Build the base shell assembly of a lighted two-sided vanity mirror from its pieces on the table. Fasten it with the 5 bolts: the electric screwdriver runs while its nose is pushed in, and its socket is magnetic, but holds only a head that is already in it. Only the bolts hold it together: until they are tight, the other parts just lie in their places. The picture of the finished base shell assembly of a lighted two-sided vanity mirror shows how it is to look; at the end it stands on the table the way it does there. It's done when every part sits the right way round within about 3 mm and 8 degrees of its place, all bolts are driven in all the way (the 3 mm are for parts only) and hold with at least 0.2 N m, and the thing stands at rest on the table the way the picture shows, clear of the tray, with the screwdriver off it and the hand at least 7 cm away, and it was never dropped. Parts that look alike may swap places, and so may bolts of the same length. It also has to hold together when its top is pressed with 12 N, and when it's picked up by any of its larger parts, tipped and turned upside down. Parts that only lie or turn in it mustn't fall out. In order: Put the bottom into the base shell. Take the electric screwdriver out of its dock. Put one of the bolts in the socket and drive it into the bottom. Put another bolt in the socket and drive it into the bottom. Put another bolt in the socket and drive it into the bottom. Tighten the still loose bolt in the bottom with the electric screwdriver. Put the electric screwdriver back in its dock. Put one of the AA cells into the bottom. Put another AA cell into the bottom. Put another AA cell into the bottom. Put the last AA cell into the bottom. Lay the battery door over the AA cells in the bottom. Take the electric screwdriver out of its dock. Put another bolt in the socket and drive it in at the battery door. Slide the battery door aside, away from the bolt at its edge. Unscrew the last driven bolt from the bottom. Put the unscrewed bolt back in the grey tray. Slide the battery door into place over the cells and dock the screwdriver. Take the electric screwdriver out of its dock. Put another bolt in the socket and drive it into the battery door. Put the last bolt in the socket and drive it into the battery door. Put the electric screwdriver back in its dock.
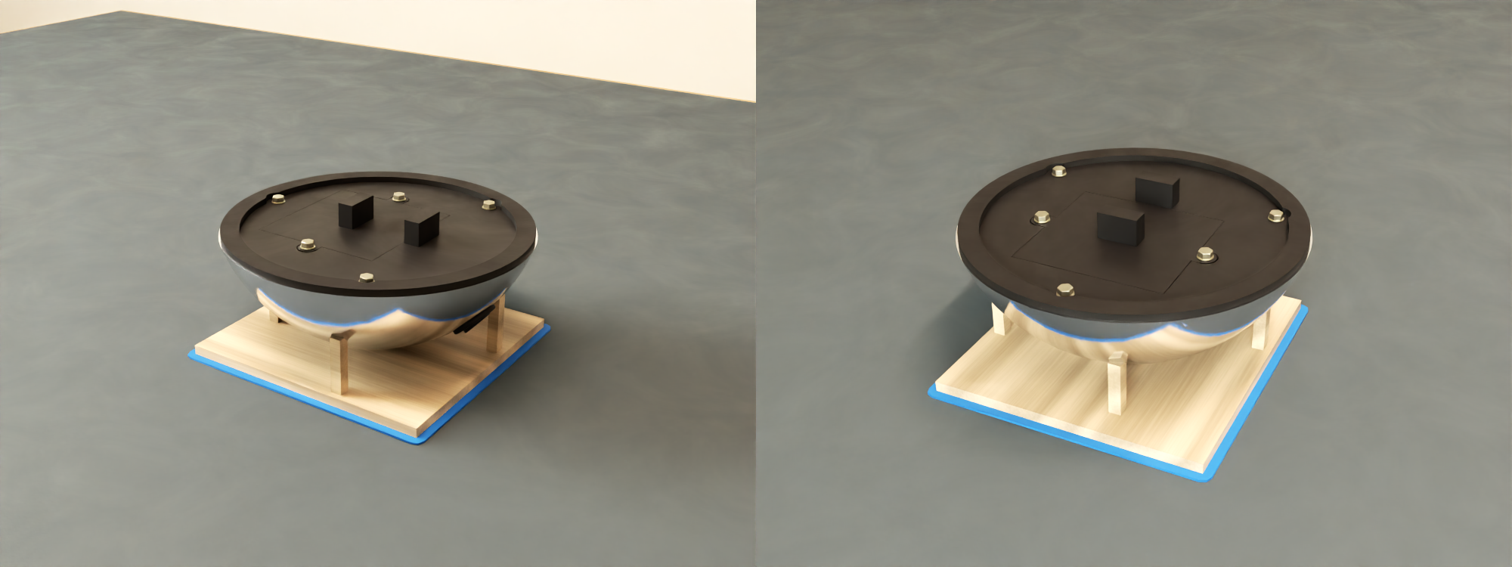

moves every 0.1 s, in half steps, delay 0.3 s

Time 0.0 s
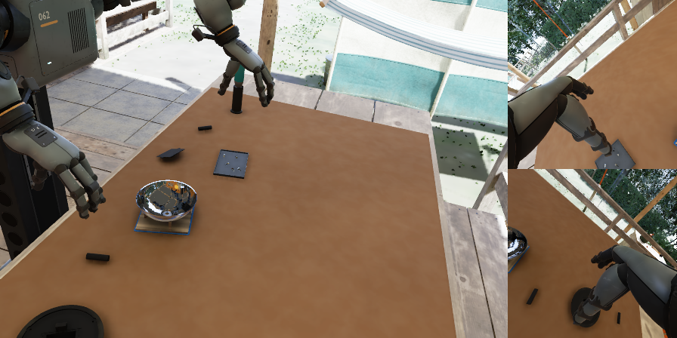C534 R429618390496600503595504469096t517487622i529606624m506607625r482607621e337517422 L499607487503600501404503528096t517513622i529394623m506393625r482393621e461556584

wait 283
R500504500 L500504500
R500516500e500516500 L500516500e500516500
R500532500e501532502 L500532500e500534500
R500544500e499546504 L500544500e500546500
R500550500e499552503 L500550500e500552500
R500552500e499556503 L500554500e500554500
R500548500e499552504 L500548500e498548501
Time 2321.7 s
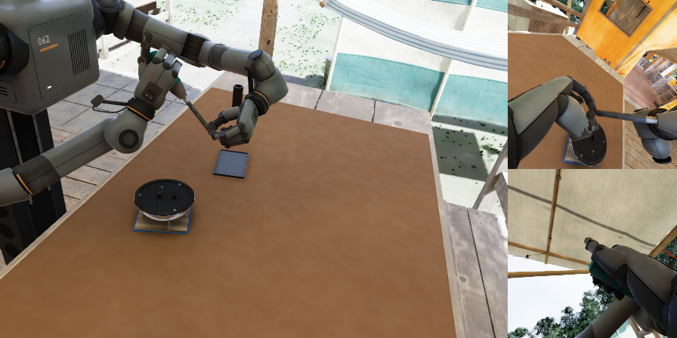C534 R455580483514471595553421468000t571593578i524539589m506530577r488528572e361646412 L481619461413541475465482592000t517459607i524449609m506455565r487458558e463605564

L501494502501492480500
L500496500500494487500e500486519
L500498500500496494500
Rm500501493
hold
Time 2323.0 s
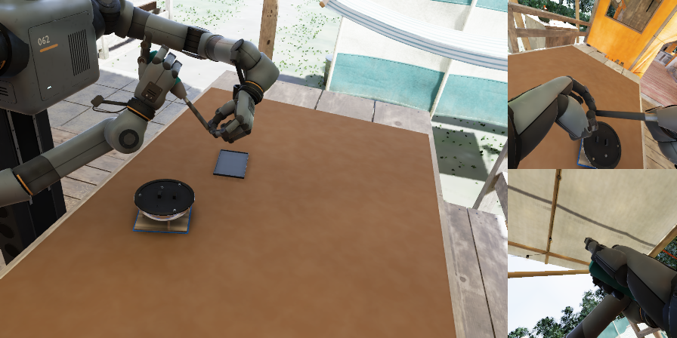C534 R455580483514471595553421468000t571593578i524539589m506530577r488528571e361646412 L482619461424557468455489588000t517459607i524449609m506455565r487458558e463602572

L497500503479478507500
L497500503477476508500
L498500505477476508500
L498500505479478507500
L499500503483482506500t502497498
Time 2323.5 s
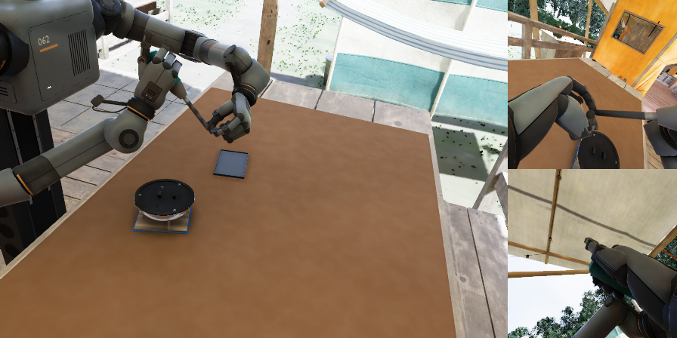C534 R455580483514471595553421468000t571593578i524539589m506530577r488528571e361646412 L482619461430546446440501580000t517459607i524449609m506455565r487458558e457609581

L498500501487488505500
L498500501492494503500
hold
Rr500501494
hold
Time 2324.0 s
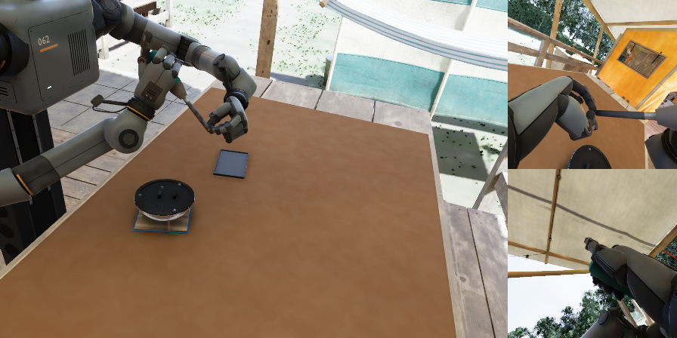C534 R455580483514471595553421468000t571593578i524539589m506530577r488528571e361646412 L482619461436534431429508570000t517459607i524449609m506455565r487458558e452614586

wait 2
L498498501496496501500
L498498501492492503500
L496500501487486505500
L496500501483482506500
L496502501479478507500
L496502501477476508500
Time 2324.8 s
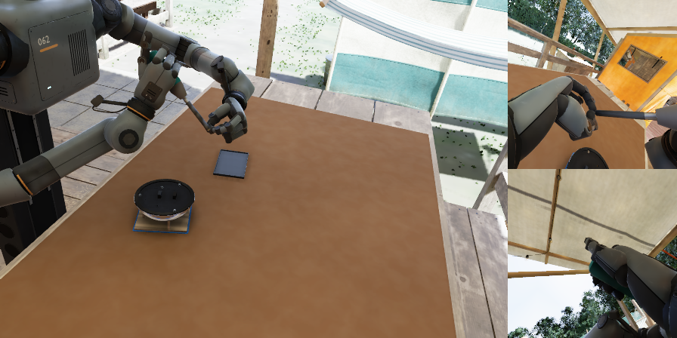C534 R455580483514471595553421468000t571593578i524539589m506530577r488528571e361646412 L482619461439531427426510566000t517459607i524449609m506455565r487458558e450616588

L496502501477476508500
L496500501479478507500
L496500501483482506500
L496500501487486505500
L498500501491492503500
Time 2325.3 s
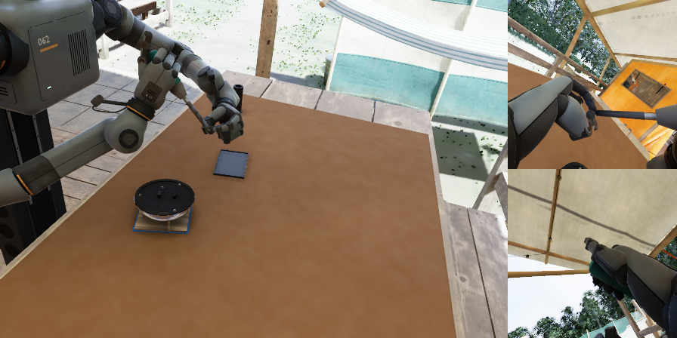C534 R455580483514471595553421468000t571593578i524539589m506530577r488528571e361646412 L482619461452513413414515549000t517459607i524449609m506455565r487458558e444622591

hold
hold
hold
hold
hold
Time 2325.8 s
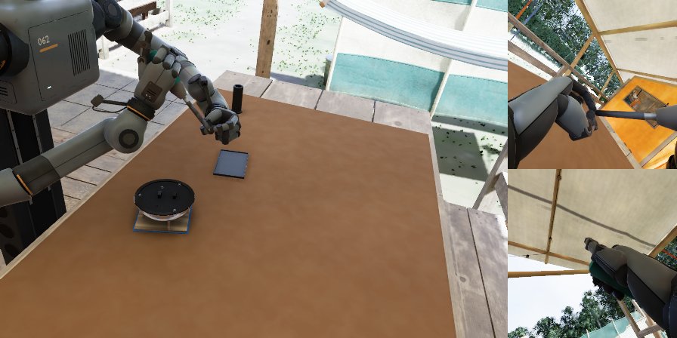C534 R455580483514471595553421468000t571593578i524539589m506530577r488528571e361646412 L482619460461502408409517538000t517459607i524449609m506455565r487458558e439627592

L498498501498498501500
L498500501494494502500
L498502501491488503500
L498502501485482505500
L498502501481480507500
L496502499477478508500e450554480
L496500499477476508500e439564471
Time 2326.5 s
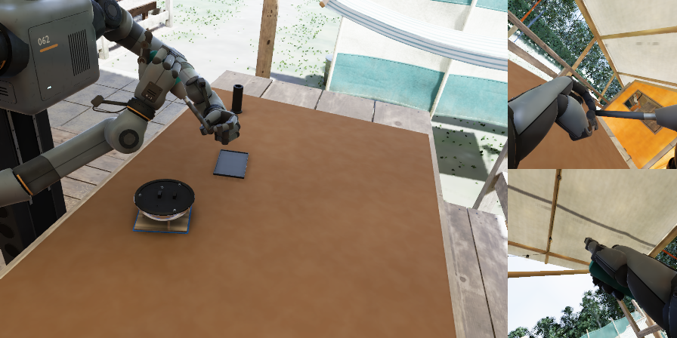C534 R455580483514471595553421469000t571593578i524539589m506530577r488528571e361646412 L482619460466498406407517534000t517459607i524449609m506455565r487458558e438628592

R498500501 L496500499479476507500e434562464
L496502501481480507500e438554463
L498502501485484505500
L498500501489490504500
hold
